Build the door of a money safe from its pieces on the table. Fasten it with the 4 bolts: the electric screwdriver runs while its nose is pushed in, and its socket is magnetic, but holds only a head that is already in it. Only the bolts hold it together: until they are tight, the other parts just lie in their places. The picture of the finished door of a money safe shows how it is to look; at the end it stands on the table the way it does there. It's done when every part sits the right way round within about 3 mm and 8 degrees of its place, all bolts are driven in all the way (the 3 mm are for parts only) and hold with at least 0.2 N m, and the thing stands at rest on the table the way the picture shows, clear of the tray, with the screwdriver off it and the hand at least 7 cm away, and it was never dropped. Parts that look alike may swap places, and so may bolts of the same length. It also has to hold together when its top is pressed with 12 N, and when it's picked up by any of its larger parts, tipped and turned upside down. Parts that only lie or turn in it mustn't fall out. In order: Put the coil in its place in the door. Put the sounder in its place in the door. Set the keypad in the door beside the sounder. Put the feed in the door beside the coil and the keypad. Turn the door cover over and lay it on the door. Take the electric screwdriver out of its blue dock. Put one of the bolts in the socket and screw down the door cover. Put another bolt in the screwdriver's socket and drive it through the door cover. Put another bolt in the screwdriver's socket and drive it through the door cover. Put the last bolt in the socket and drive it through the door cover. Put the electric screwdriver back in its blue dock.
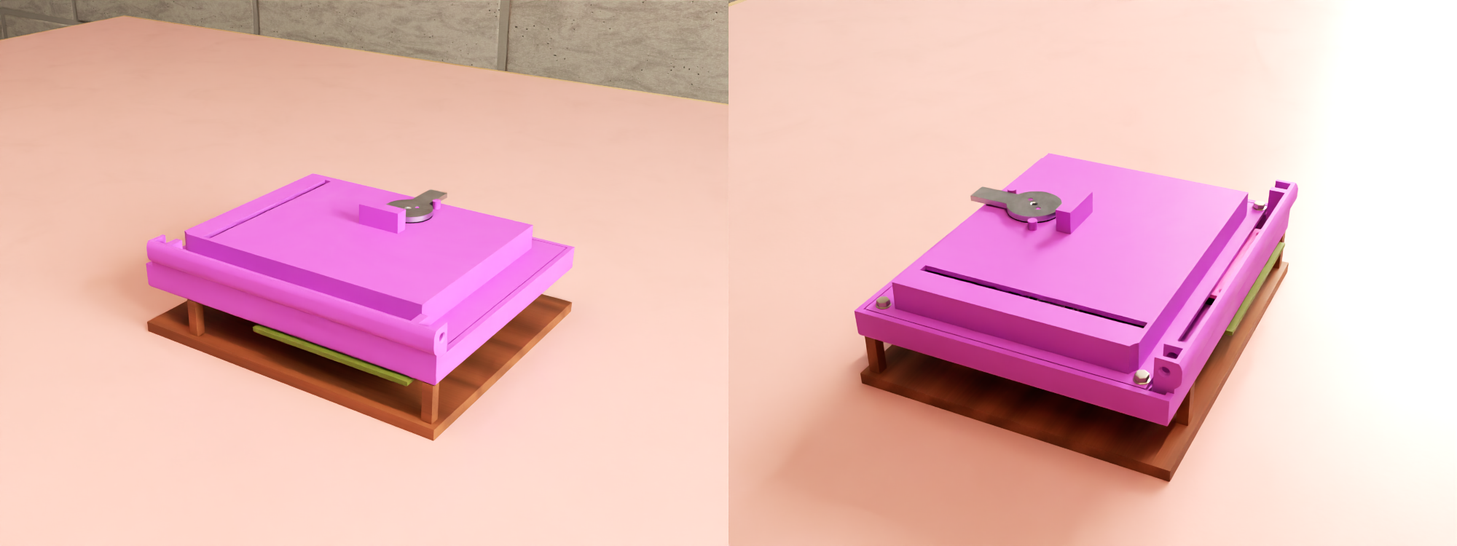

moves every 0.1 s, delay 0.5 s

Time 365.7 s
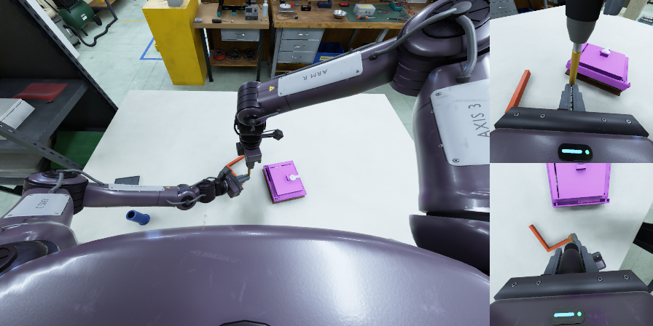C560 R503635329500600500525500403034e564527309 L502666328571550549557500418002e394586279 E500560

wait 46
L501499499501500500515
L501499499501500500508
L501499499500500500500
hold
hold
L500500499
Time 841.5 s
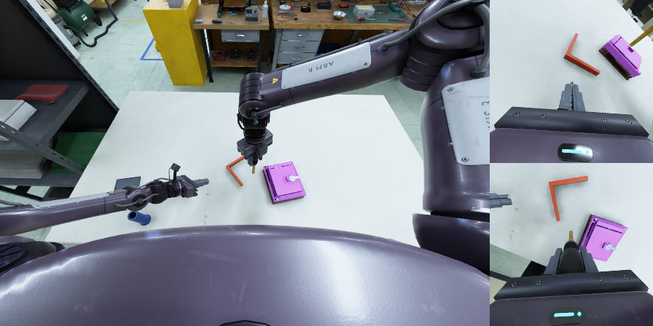C560 R508633328505600494582499557034e565525309 L461671325568556548570469436002e378576259 E500560

L544497500515503497500
L539497503512503497500
L533497505509502498500
L524497505506501499500
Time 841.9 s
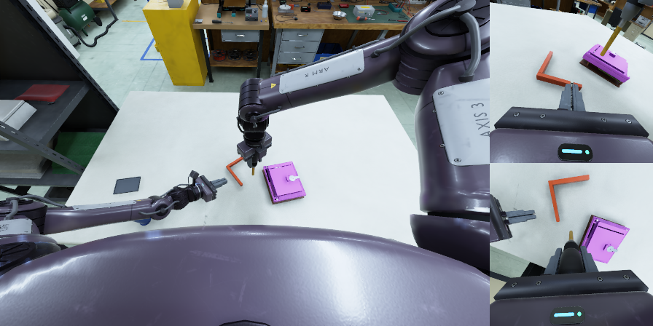C560 R508635328505600495582499557034e565526309 L483670325576538553562483423002e387589264 E500560

L515498504
L509499504
L505499503
hold
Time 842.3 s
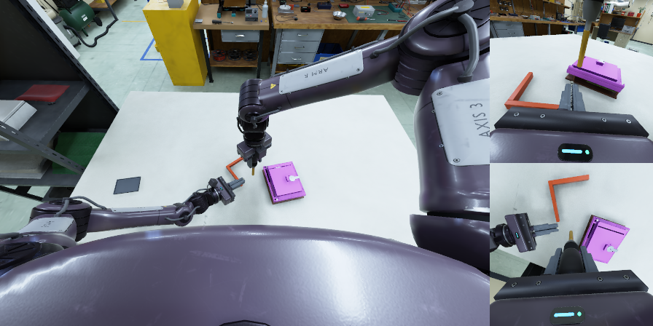C560 R508635328504600495582499557034e564526309 L501669326580523556558497418002e398599267 E500560

hold
hold
hold
hold
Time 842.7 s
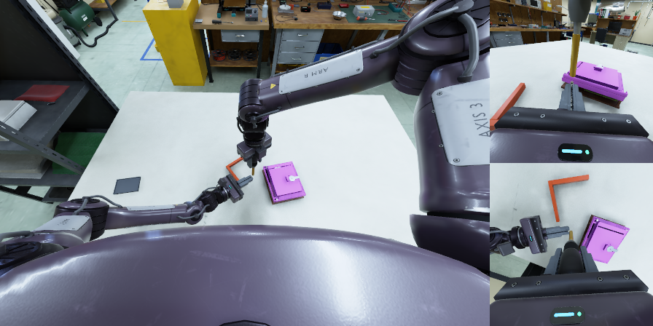C560 R508635328504600495582499557034e564526309 L507668328580520556557500418002e401601269 E500560

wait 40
R500500499
R499501498
R499501498
R500501498
R500501498
hold
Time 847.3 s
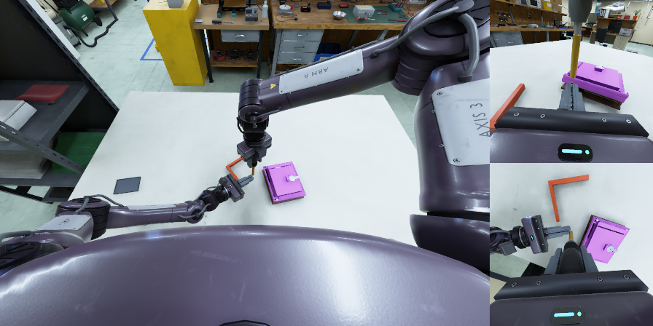C560 R508635328504600495582499557034e564527309 L507668329580521556557500418002e401601269 E500560

hold
R501498499
hold
hold
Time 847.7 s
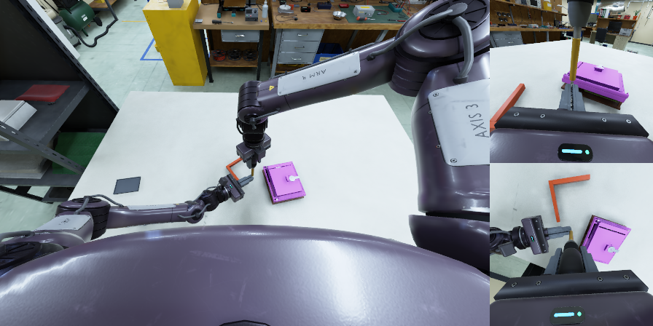C560 R507636328505600495582499557034e564527309 L507668329580521556557500418002e401601269 E500560

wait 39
R500499499
R500501499
R501502499
R501501499
R501501499
R500500499
R500500499
hold
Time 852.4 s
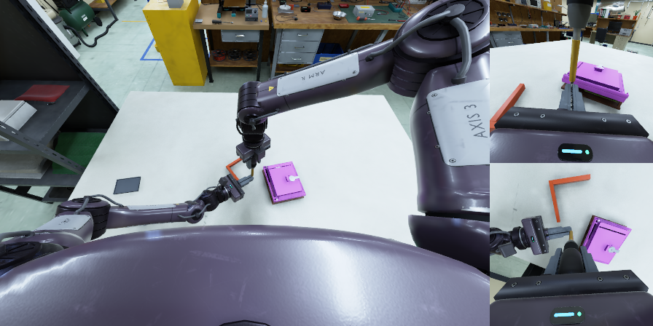C560 R507637328504600495582499557034e563528309 L507668329580521556557500418002e401601269 E500560

R501500498
hold
hold
R501500499 L501498499
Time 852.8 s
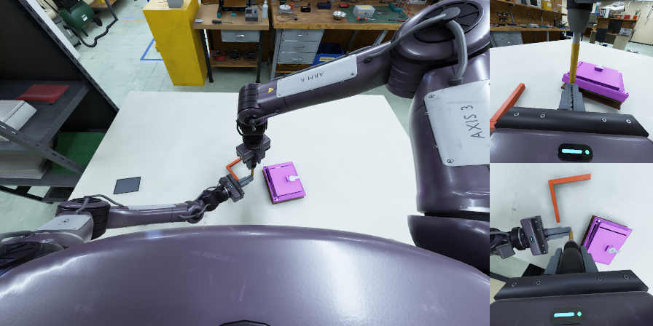C560 R507637328505600494582499557034e563528310 L507668329580521556557500418002e401601269 E500560

R501500500
hold
R501500499 L501498499
hold
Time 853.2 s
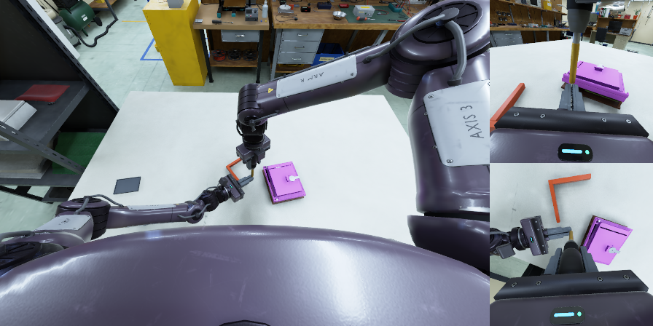C560 R507638328504600495582499557034e563528310 L507668329580521556557500418002e401601269 E500560

hold
hold
hold
hold
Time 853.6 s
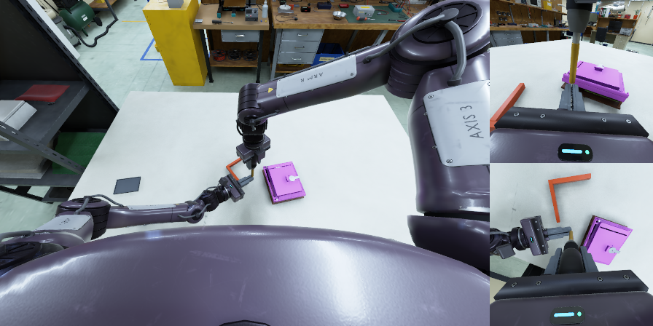C560 R507638328504600494582500557034e563528310 L507668329580521556557500418002e401601269 E500560

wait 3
R500500499500501500500
R500501499501503500500
R500501498501507501500
R500500499501510501500
R500500499500511500500
R500500499500512500500
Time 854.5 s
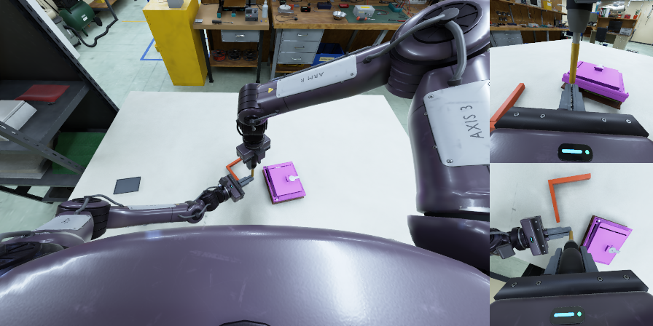C560 R507638328505600494583499556034e563528310 L507668329580521556557500418002e401601269 E500560

R500500499501512501500
R501500499501512501500
R501500499500512501500
R500500499500512500500
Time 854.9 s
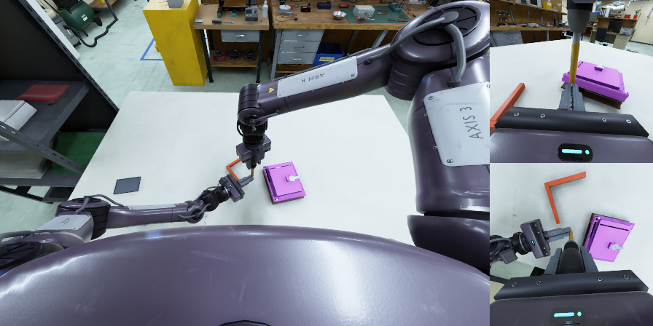C560 R507638328504600494589499545034e564530310 L507668329580521556557500418001e401601269 E500560

R500500499500512500500
R500500500500513500500
R500500500501513501500
R500499499501512501500
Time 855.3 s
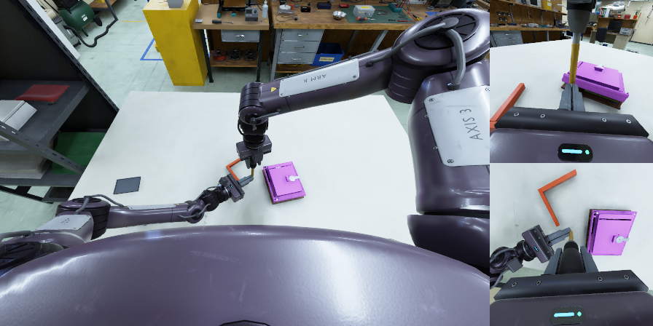C560 R507638328503600494595499530034e566531310 L507668329580521556557500418001e401601269 E500560

R500499499501511500500 L501499498501500500500
R500499499500511500500
R500499499500511501500
R500499499501512501500
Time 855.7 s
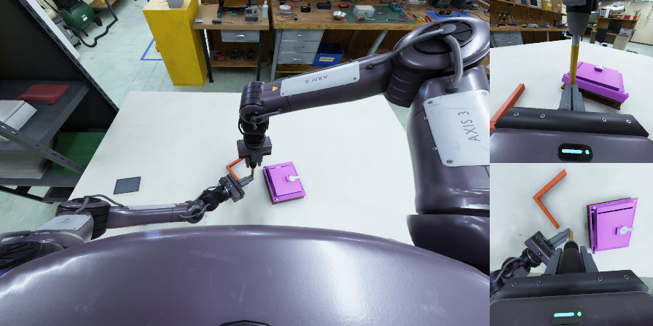C560 R507638328501600493600499509034e568534310 L507668329580521556557500418001e401601269 E500560

R500499499501512500500
R500499500501511500500e500501500
R500499500500512501500
R500499500501512500500 L500499499
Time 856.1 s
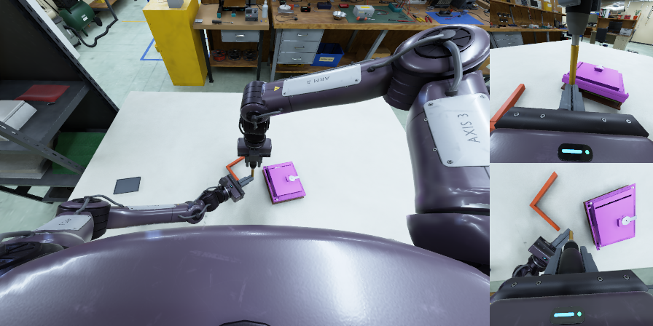C560 R507638328500600493600499492034e569535310 L507668329580520556557500418002e401601269 E500560

R500499500501512500500
R501499499501512500500
R501499499501512500500
R500499499501512500500
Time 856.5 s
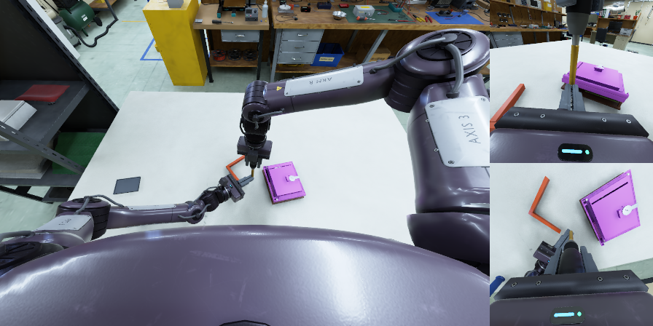C560 R507638328499600493596499474034e570536310 L507668329580520556557500418001e401601269 E500560

R500499500500510500500
R500499500500508500500
R500499499501505500500
hold
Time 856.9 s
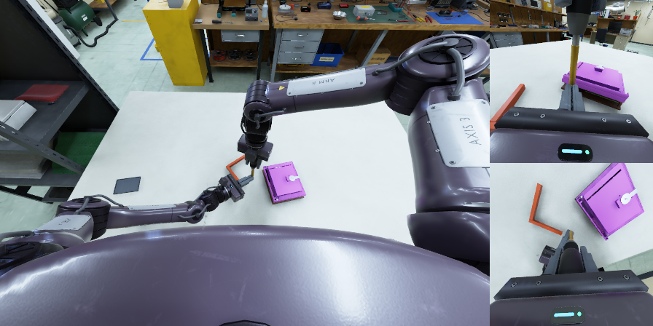C560 R507638328498600494590499456034e572538310 L507668329580520556557500418001e401601269 E500560

R501498499
hold
hold
hold
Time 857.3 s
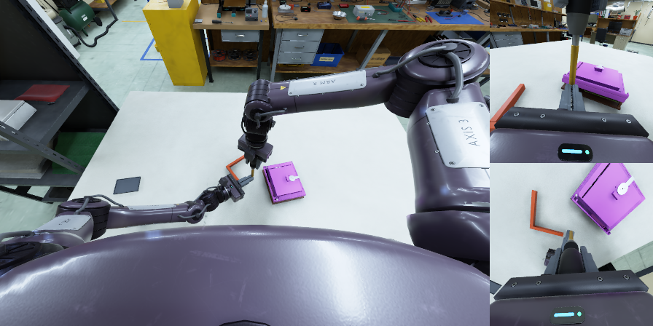C560 R507638328497600494584499446034e572539310 L507668329580520556557500418002e401601269 E500560

hold
hold
hold
hold
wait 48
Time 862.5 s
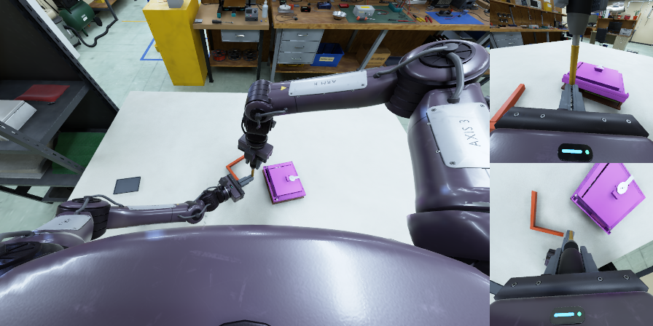C560 R507638328497600494584499446034e573539310 L507668329580520556557500418002e401601269 E500560

hold
hold
hold
hold
L500500499500500500514
L500500499500500500508
hold
hold
hold
L501499499
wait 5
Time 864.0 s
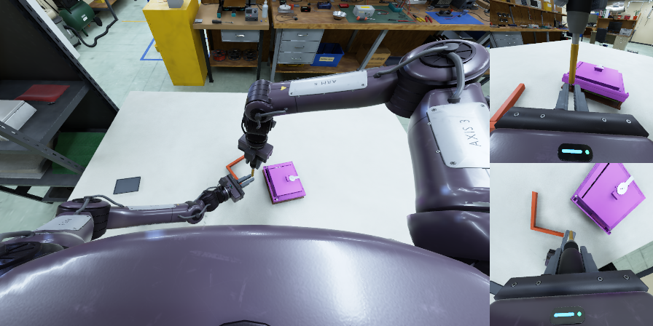C560 R507638328497600494584499445034e573539310 L507668328580520556557500418009e401601269 E500560

hold
hold
hold
hold
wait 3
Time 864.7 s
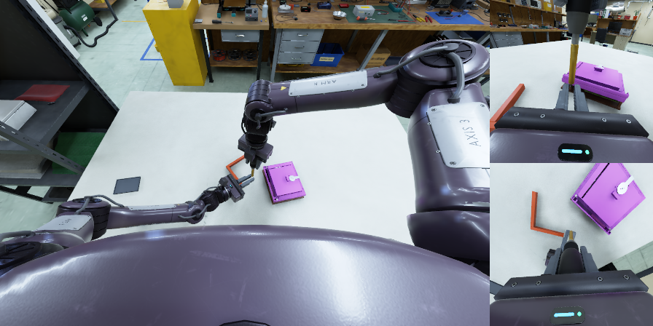C560 R507638328497600494584499446034e573539310 L507668329580520556557500418009e401601269 E500560

hold
hold
hold
hold
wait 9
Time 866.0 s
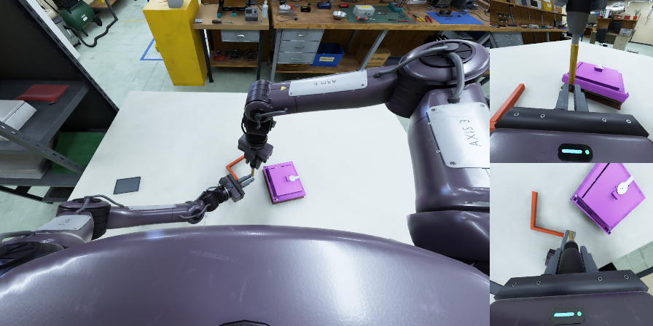C560 R507638328497600494584499446034e573539310 L507668329580520556557500418009e401601269 E500560

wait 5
R500496499
R501494499
R503491498 L501499499
R507489497500498500500 L504499498499501502500
R515489496500495501500 L512497495498503504500
R525492494500492501500e520491493 L520496493497505507500
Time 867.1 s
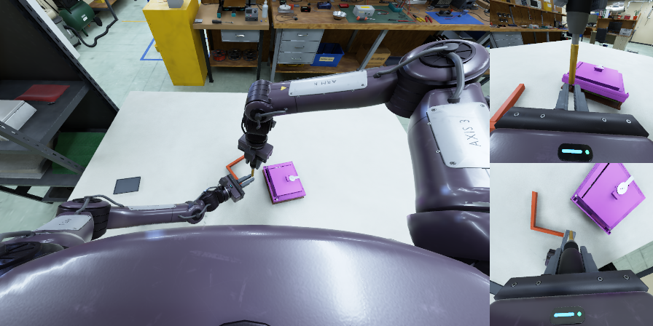C560 R507638328497600494584499446034e573539310 L507668329580520556557500418009e401601269 E500560

R535497493500489500500 L530494490496507510500
R541501492500486500500 L537493488494509513500
R546503490500485500500 L543493485493511515500
R547502490500485500500 L545492485493511516500
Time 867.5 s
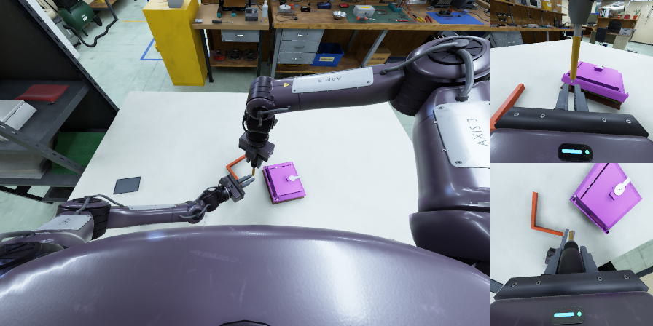C560 R509634328497600494585500447034e577536308 L509668328580522555556500417009e401600270 E500560

R547502490500485500500e531495479 L544491484493512515500
R546503489500485500500 L540492485493511514500
R545502489500484500500 L533497489495509511500
R544502490500484499500 L526501494496506507500
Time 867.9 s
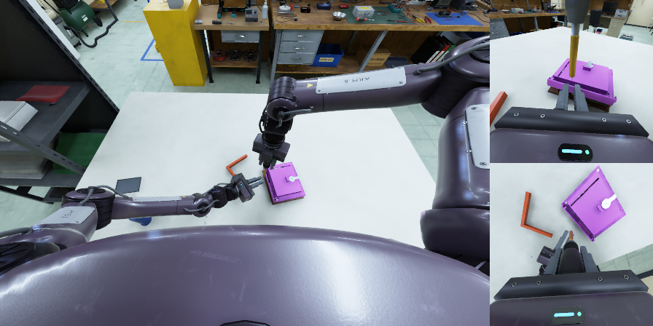C560 R522635325497600494592500461034e586535305 L520667325581536545548502412009e404598276 E500560

R540503491500486499500 L519507497497504504500
R534505493500488500500 L514511499
R525509494500492500500e515511484 L510511501
R515511496500495499500 L507510501e513503503
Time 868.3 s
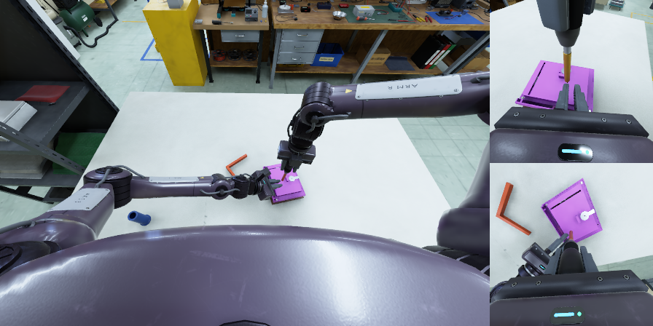C560 R545636321499600493599501486034e604533292 L540663318576560525530501405009e419594290 E500560

R507512497500497499500 L504507501
R501511499 L502503500
R498508499
R499504499e501508500 L500499499
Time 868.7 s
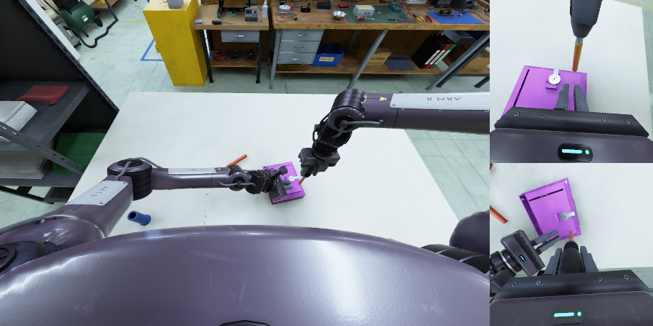C560 R561639318500600493600501507034e613535282 L549667317574565519526500403009e427596292 E500560

hold
hold
hold
hold
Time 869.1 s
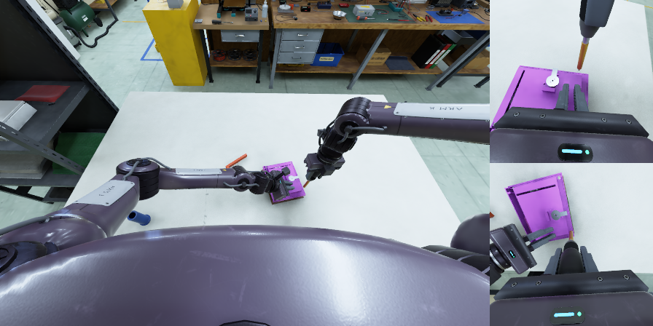C560 R564644317501600493599500510034e613537283 L551670318574564519526500403009e429596293 E500560

hold
hold
hold
hold
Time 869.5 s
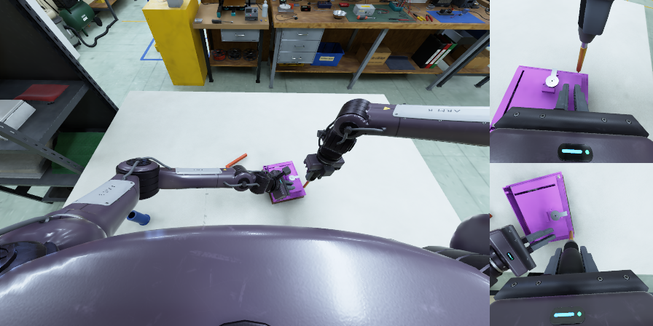C560 R565644317501600493599500510034e614538282 L551668318574564519526500403009e429595293 E500560

hold
hold
hold
hold
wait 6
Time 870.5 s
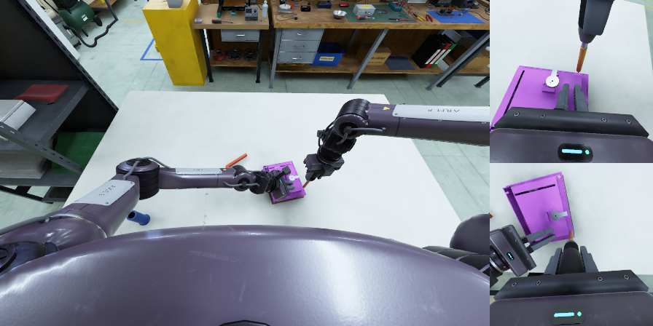C560 R565644317501600493599500510034e614538282 L551668318574564519526500403009e429595293 E500560

hold
hold
hold
hold
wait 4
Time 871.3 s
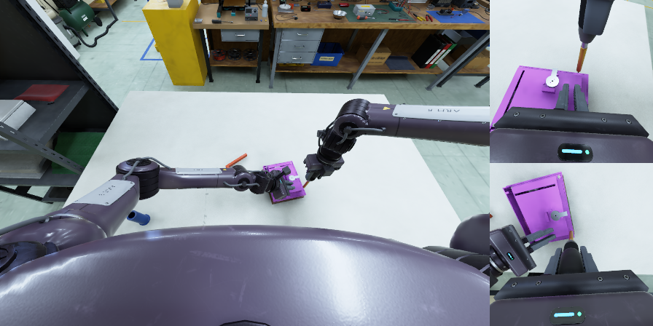C560 R565644317501600493599500510034e614538282 L551668318574564519526500403009e429595293 E500560

hold
hold
hold
hold
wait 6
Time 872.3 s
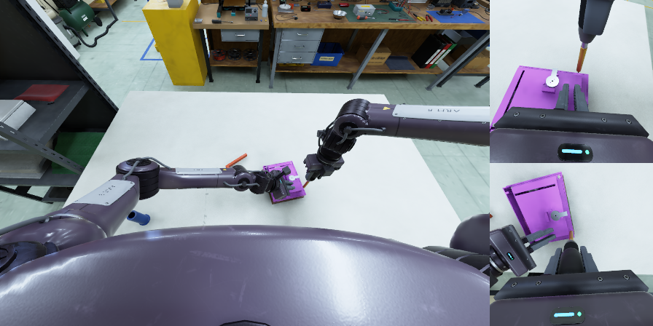C560 R565644317501600493599500510034e614538282 L551668318574564519526500403009e429595293 E500560

hold
hold
hold
hold
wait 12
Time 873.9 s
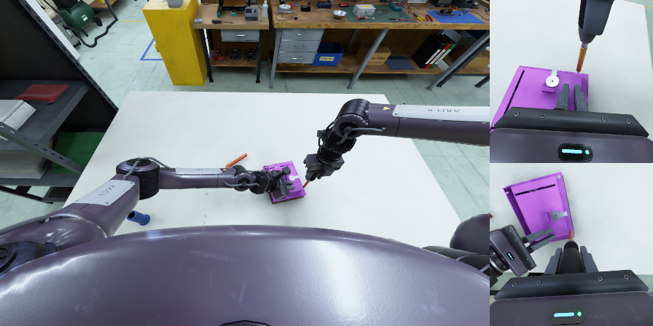C560 R565644317501600493599500510034e614538282 L551668318574564519526500403009e429595293 E500560

hold
hold
hold
hold
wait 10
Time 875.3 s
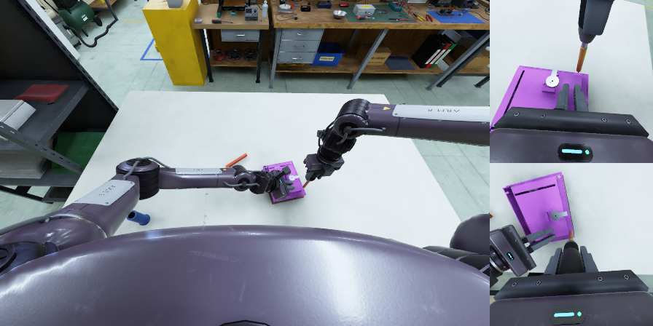C560 R565644317501600493599500510034e614538282 L551668318574564519526500403009e429595293 E500560

hold
hold
hold
hold
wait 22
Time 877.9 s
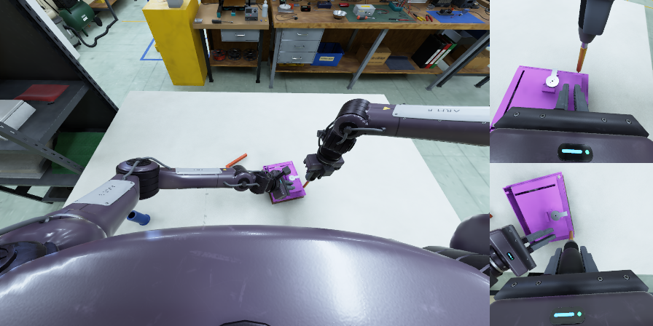C560 R565644317501600493599500510034e614538282 L551668318574564519526500403009e429595293 E500560

hold
hold
hold
hold
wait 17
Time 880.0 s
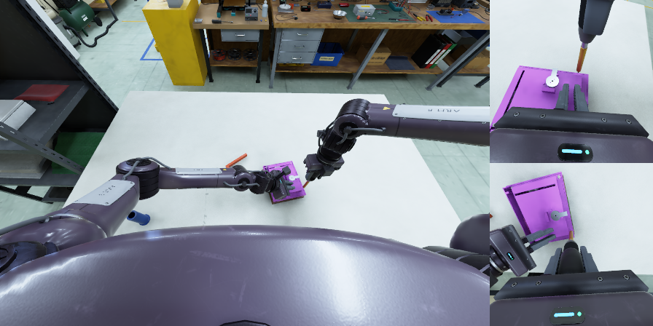C560 R565644317501600493599500510034e614538282 L551668318574564519526500403009e429595293 E500560

hold
hold
hold
hold
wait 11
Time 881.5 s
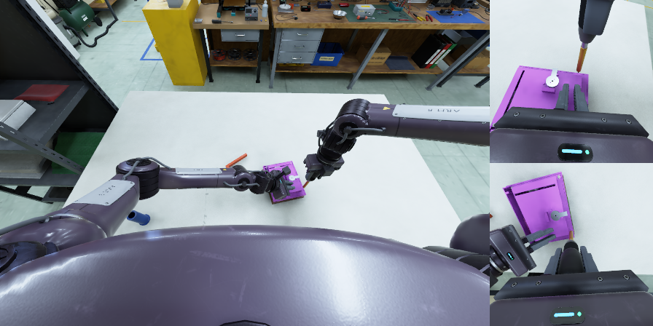C560 R565644317501600493599500510034e614538282 L551668318574564519526500403009e429595293 E500560

R498499499
R498500499 L499500499
R498501499 L499501499
R499502499
R499502499501500500500e501507499 L499500499
R499502499 L499501499e502500500
